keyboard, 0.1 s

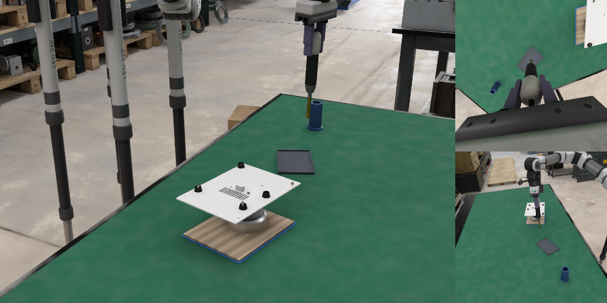R 206 342 1396, -3 100 3, -67 0 -74, 34. Base. Camera 670, 0 40 92, 100 1 0

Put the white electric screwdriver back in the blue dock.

> d5 w23 x34
